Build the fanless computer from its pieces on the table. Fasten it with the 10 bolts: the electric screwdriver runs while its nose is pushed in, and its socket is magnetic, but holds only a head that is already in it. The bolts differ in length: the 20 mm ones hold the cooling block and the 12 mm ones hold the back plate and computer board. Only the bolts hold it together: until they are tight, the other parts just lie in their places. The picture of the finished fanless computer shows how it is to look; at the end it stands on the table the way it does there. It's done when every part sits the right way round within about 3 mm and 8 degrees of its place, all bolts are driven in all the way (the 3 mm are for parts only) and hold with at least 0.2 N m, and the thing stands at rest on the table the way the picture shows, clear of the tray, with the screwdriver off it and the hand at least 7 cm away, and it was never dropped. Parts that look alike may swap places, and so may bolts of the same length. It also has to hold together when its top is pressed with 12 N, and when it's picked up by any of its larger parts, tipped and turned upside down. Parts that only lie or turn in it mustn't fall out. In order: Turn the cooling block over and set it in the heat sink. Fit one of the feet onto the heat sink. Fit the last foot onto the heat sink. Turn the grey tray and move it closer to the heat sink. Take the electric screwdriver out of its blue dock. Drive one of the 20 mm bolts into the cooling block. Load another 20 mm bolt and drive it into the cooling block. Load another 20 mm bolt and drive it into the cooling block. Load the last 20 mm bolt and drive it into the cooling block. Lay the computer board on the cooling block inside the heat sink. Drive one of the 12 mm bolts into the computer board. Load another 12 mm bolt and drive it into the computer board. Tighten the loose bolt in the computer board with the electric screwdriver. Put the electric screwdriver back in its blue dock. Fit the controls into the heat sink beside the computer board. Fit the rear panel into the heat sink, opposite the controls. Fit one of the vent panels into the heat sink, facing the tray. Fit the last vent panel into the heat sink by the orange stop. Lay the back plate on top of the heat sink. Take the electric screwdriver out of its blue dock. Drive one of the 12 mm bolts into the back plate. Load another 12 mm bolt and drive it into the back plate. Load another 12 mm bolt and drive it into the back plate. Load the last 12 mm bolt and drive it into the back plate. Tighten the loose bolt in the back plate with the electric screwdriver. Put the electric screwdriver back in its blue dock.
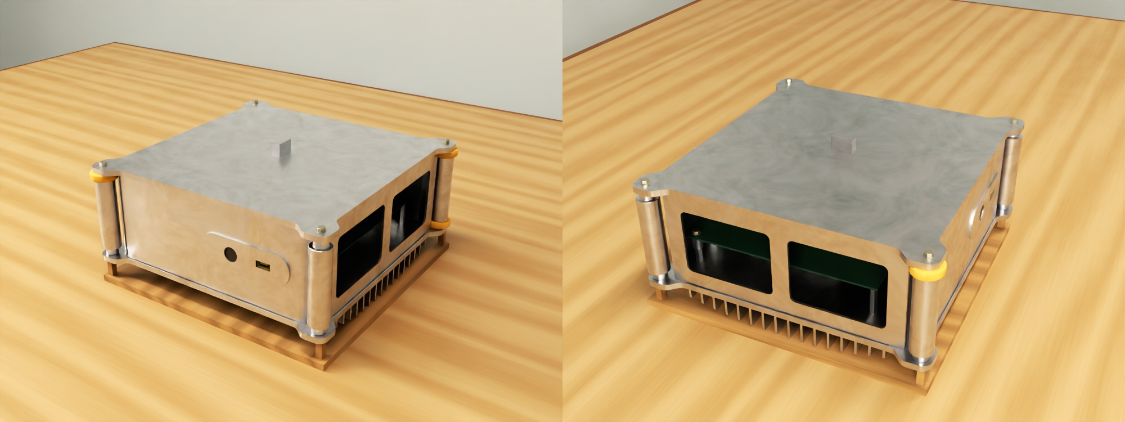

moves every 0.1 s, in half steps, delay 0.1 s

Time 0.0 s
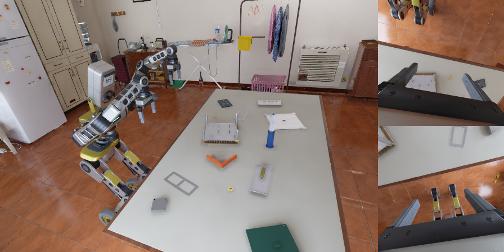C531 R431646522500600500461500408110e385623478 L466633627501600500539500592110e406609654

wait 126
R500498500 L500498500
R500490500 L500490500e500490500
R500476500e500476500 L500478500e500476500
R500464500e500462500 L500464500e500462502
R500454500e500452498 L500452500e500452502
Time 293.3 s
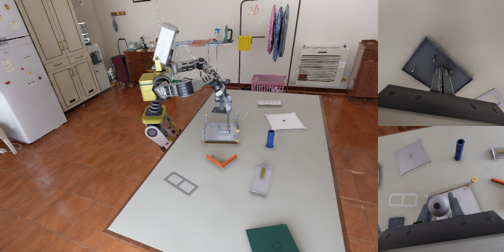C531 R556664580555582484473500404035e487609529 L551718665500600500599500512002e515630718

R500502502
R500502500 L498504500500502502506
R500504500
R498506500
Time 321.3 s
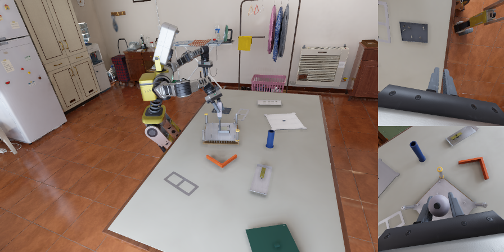C531 R539669567540582459429500429035e484609527 L523653699500600500414499550011e488623756

hold
hold
hold
R500508500
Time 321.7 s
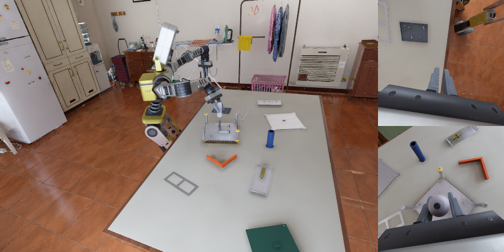C531 R539669567540582459429500429035e484609527 L523653699500600500414499550011e488623756

hold
hold
hold
hold
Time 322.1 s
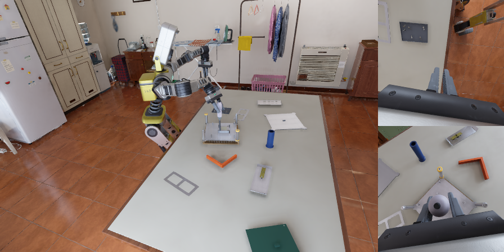C531 R539669567540582459429499429035e484609527 L523653699500600500414499550011e488623756

hold
hold
hold
R500510498
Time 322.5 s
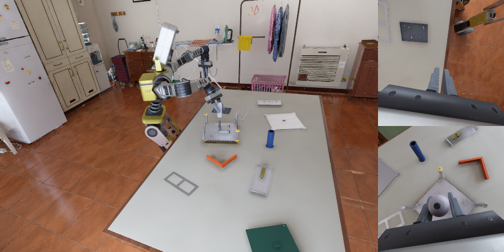C531 R539669567540582459430499429035e484609527 L523653699500600500414499550011e488623756

hold
hold
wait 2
R498510498
hold
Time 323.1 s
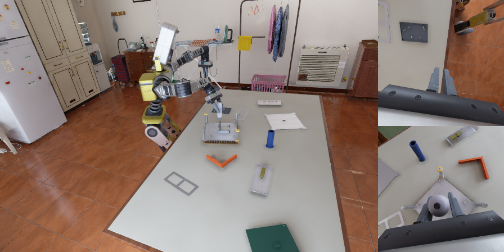C531 R539670567540582459429500429035e484609527 L523653699500600500414499550011e488623756

hold
hold
hold
hold
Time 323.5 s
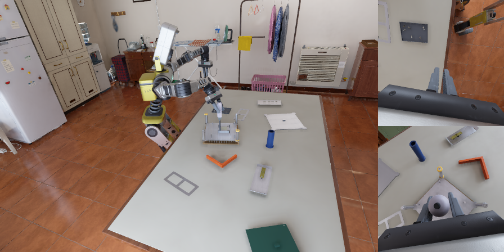C531 R539670567540582459429500429035e484609527 L523653699500600500414499550011e488623756

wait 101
R500506498
R500494500
R502478500
R500458498
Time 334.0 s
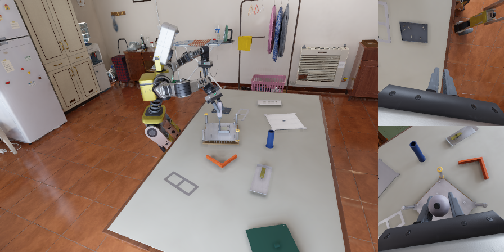C531 R539669567540582459429500430035e484609527 L523653699499600500414499550011e488623756

R498430498500498500500
R500416502500490500500e474470496
R502410502500484500500
R502414502500482498500
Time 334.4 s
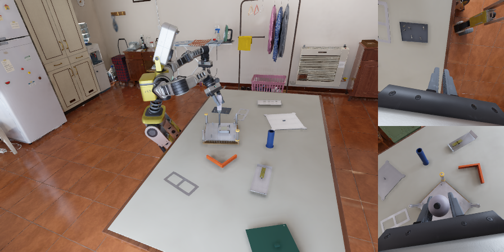C531 R539654567542582462433499426035e480605526 L523653699499600500414499550011e488624756

R502426502500482498500
R502446502500486500500
R502466504500492500500
R500484502
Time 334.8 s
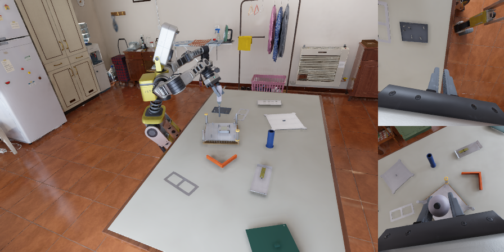C531 R540640567546582467442500419035e475602525 L523653699499600500414499550011e488624756

hold
hold
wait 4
B500500498
R498498496 L502500496500502500500 B499500493
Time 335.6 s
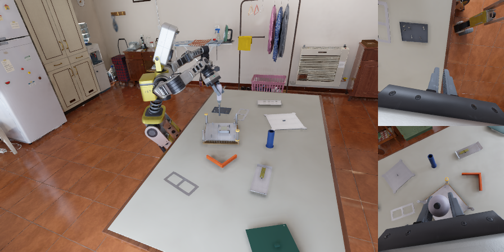C531 R540639567546582467442500419035e475601525 L523653699499600500414499550011e488624756

R493498489500502500500 L505500489 B497500487
R486498483500504500500 L508500483500504500500 B496500480
R484498479500506500500 L508500481500506500500 B495500474
R484498479500506500500 L510500481500506500500 B495500468
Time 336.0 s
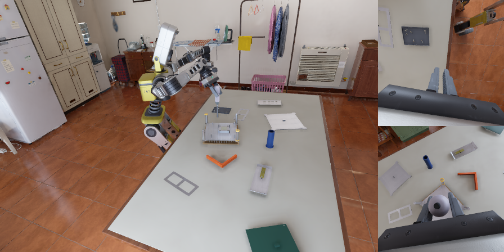C531 R535639561545582465438500422035e468602523 L525653693499600500416499555011e493624752

R482498480500506500500 L510500481500506500500 B493500462
R480498482500506500500 L508500481500506500500 B492500456
R480498482500506500500 L506500481500506500500 B491501450
R482498484500506500500 L506500481 B491501445
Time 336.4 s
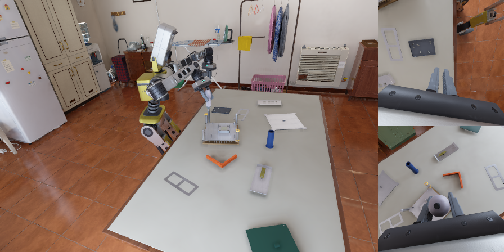C531 R518639546538582458426500432035e448605517 L529653678499600500426499567011e505623741

R483498486 L504500482500504500500 B490501441
R483498488500504500500 L502500484500504498500 B489500437
R483498490500504500500 L501500484500506498500 B488500432
R483498492498504500500 L501500484 B487501428
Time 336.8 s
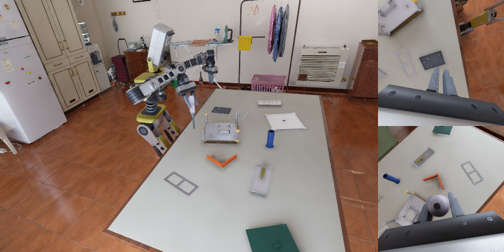C531 R492639530529582451414500449035e418607515 L531654657499600501442499581011e519623723

R483500492498504500500 L501500484500504500500e503492488 B486501425
R486498495500504500500e486502501 L501500488 B486501422
R486498497500504500500 L499498490500504500500 B486501419
R490498497 L497498490 B486501417
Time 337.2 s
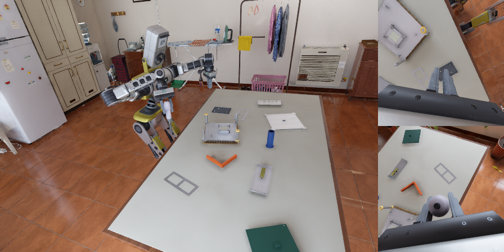C531 R456639519516582445404500472035e382609522 L525654631500600501464499593011e530622699

R490500499500502500500 L497502492 B485501416
R492498499 L497500494498502500500 B485501415
R494498501500502500500 B485502415
L500500500 B485502415
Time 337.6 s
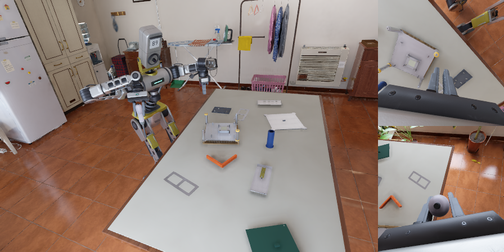C531 R421639516502582443400500496035e345610540 L514654610500600501487499599011e535622671

R500498502 L500500500500500500500 B485501415
R498498502 B485501415
R500498500 B485501417
R504498500 L502500502 B485501419
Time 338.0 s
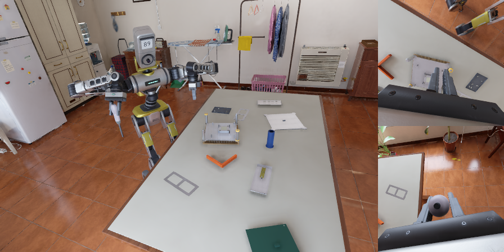C531 R377639526486582445403500525035e316610566 L494653588500600501517499599011e533622645

R508498499500498500500 L504500504500498500500 B486501421
R510498499 L507500505 B487501424
R512498497500498500500 L509500507500498500500 B487501427
R512498495500498500500 L509500507500496500500 B488501431
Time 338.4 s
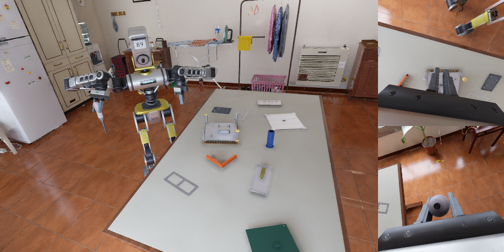C531 R347639542474582449411500547035e296609596 L475653576500600501539499592011e525622622

R512498495500498500500 L509500507 B489501435
R515498493500496500500 L511500507500498500500 B489500439
R517498490500496500500 L513500509500496500500 B490500444
R515498489500496500500 L515500509 B491500449
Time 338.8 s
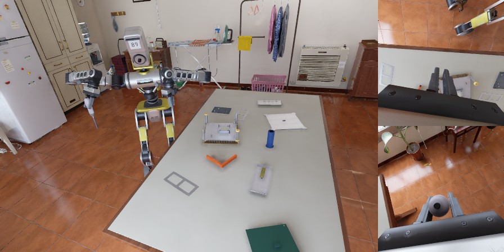C531 R326639559465582455421500562035e285608622 L458653570500600501555499584011e516622606

R517498486500496500500 L517500506500496500500 B492501454
R519498486500494500500 L519502506500494500500 B493500460
R519496486500494500500 L519500508500494500500 B494500466
R519498484500494500500 L519500508500494500500 B495500472
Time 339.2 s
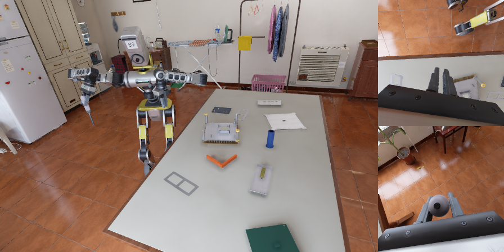C531 R315639572460582459428500570035e282606640 L448653569501600501563499578011e509622597

R518500482 L521500508 B496500478
R520498482500496500500 L521500508500496500500 B497500485
R520498482500494500500 L521500508500494500500 B498500491
R520498482500492500500 L521500508500494500500 B500500496
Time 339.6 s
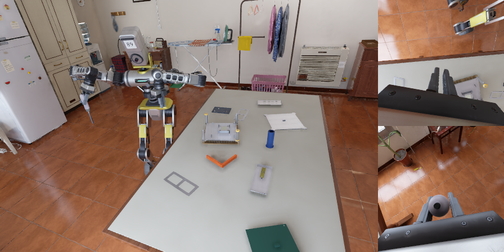C531 R313639577459582461431500572035e282604646 L445653569501600501566499575011e507623594

R519498484e509484487 L519500506500494500500 B504500499
R513498487500496500500 L513500505 B510500500
R507500493 L508502501 B517500499
L502502500 B523500498
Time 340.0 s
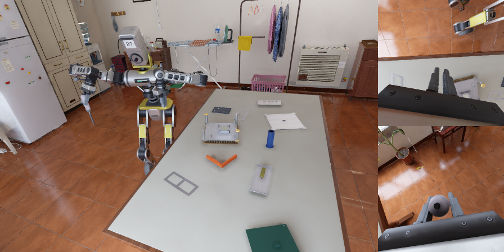C531 R316638572460582459428500569035e284601643 L448653569501600500563499578011e510623595

R498500500 L498500498 B528500497
B534500496
L498500498 B539500496
R498498500 B545500496
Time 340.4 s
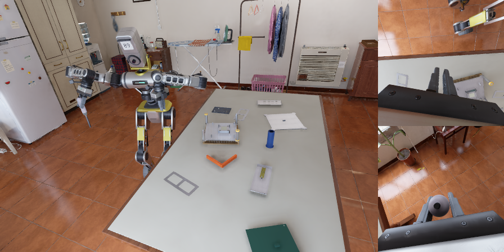C531 R313639561460582459428500570035e282601632 L445653557501600500564499577011e508623582

B549500496
R498498500500502500500 L498500498 B554500495
B558499494
R498500500 L498502498 B562499494
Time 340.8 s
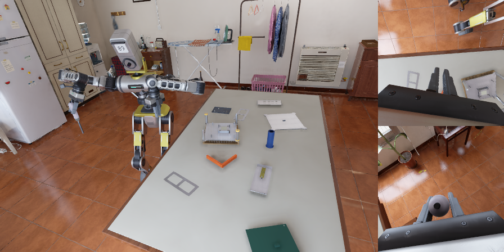C531 R308639542460582460430500571035e278601613 L440653536501600501565499576011e503623560

R498500502 B565500494
L500500500 B567500494
B570500493
B572499493
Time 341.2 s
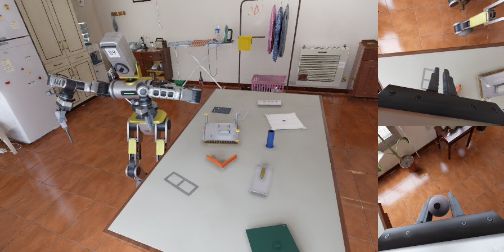C531 R301639517459582461431500573035e272601588 L433654507501600501566499575011e496623531

L498500498 B573499493
B573499493
B574500493
B574500493
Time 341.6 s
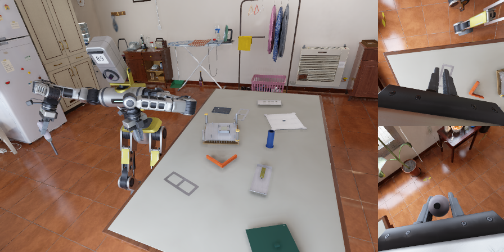C531 R292639488458582462433500574035e265601560 L424653475501600501568499573011e488623497

L502500500 B573500493
B571499493
L500500502 B569499494
L500500502 B567500494
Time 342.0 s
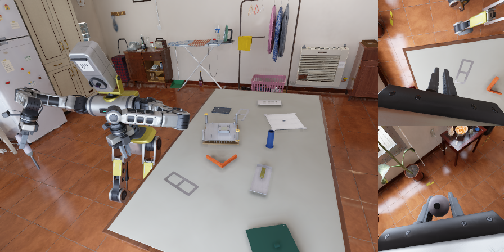C531 R284639459457582463434500575035e258601532 L415653444501600501569499572011e479623465

R502498500 B564500494
B560500494
B556500495
B553500495
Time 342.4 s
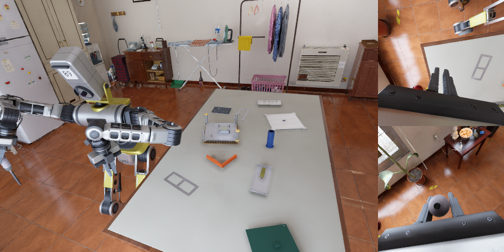C531 R276639433456582464436500577035e251601507 L407654416501600501571499571011e471623436

R502498500 L502500502 B548500495
B543500496
B538500497
R502498500 L502500502 B532499497
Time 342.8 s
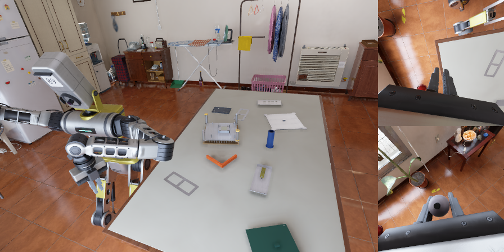C531 R269639414456582464437500578035e246601488 L400654395501600501572499570011e465623414

B526499497
B521500498
R504496502500498500500 L504498502 B515501499
R506496497 B508500499
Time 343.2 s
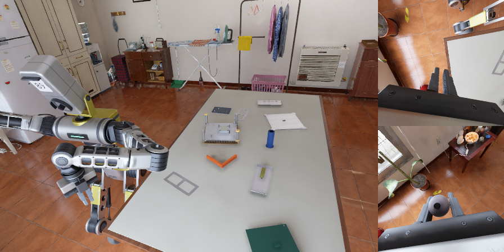C531 R265639403456582465438500578035e242601477 L396654384501600501572499569011e461623402

L504498504500498502500
hold
hold
R502500498
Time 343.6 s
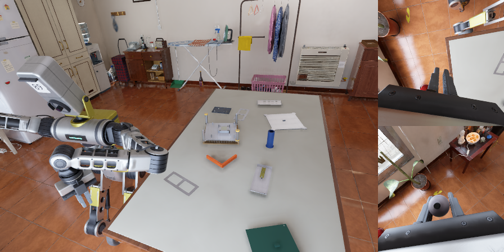C531 R265639401456582464437500578035e242601475 L396653382500600501572499570011e461623400

hold
hold
hold
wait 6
R500506500 L500508500
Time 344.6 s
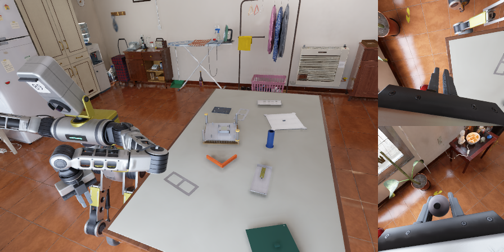C531 R265639401456582464437500578035e242601475 L396653382500600501572499570011e461623400

R500520500e500522500 L500522500e500522500
R500538500e500542500 L500538500e500540500
R500548500e502554500 L500550500e498552500
R500552500e502556502 L500554500e500558500
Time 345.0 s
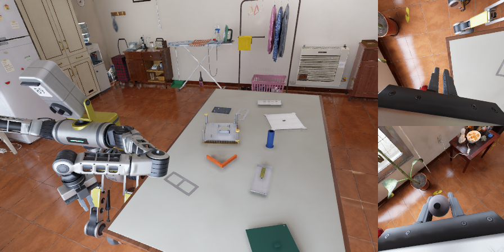C531 R265645401456582464437500578035e242606475 L396660382500600501572499570011e461628400

R500556502e502560502 L500558500e500562500
R502556500e504560502 L500558500e500558500
R502548500e506552503 L500550500e500550502
R500536500e507542505 L502536500e500538502
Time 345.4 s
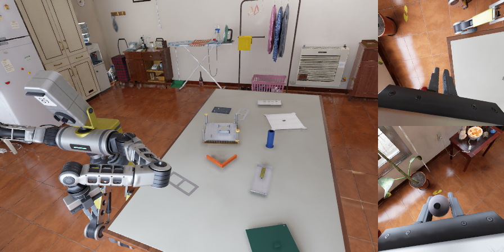C531 R265657401456582464437500578035e241618474 L396672382500600501572499570011e461640400

R500520500e507526505 L502520500
Le500508502
hold
hold
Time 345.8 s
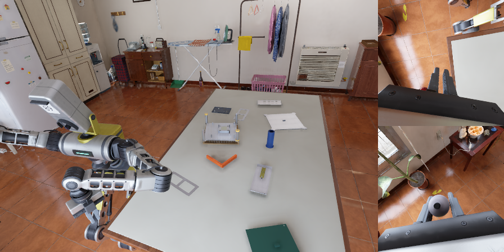C531 R265661401456582464437500578035e242624475 L396676382500600501572499570011e461646400

hold
hold
hold
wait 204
L500500500500500500505
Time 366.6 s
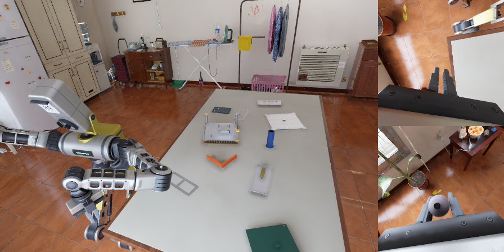C531 R265661401456582464437500578035e242624475 L396676382500600501572499570011e461646401

L506502497498490500500
L517506492496476500510e518490516
L535512485496458500500
L548516477494442503507
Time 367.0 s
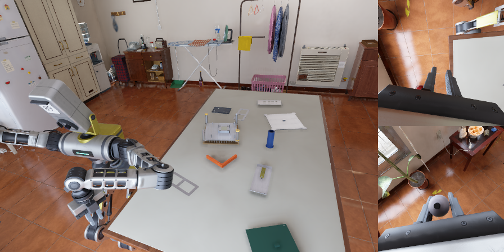C531 R265661401456582464437500578035e242624475 L399677381500600499563501578023e463645402

L556520473490430503500
L561520470490426503504
R500498502 L567520468490424503500e540506542
L573522467488424503500
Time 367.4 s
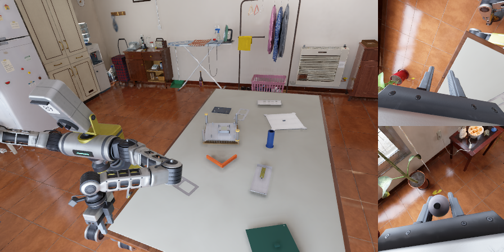C531 R265661401456582464437500578035e242624475 L409680376500600493522506597034e471647409

L579522467488424501500
L583524464488424501500
L589522460486426501500
L593522461484426499500
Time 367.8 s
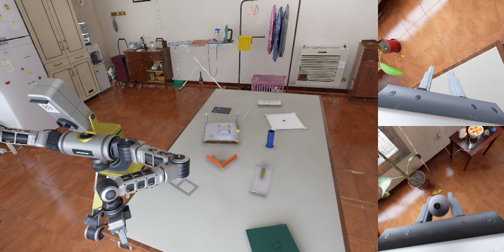C531 R265661401456582464437500578035e242623475 L428686367505599485459515590034e478649419

L597522463484426499500
L599520463484428498500
L601520464484432498500
L599518463482434496500
